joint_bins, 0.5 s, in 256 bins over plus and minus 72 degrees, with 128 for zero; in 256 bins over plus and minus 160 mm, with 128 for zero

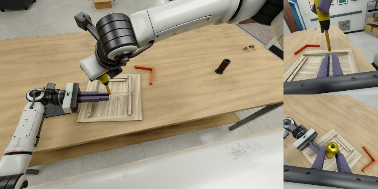R joints 104 17 -100 112 -116 65 -106, 483 67 224, 53 32 -79, 52 -86 0, 32. L joints 22 21 -10 76 -83 87 -85, 479 85 81, 0 -96 -27, -100 0 -1, 9. Torso joints 342. Base. Head -12 55. Camera 141 -15 540, 56 -12 -82, -21 -98 0

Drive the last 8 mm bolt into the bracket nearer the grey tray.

123 110 125 104 128 123 125 0 136 139 126 131 117 135 107 27 127 128 128 128 128 128
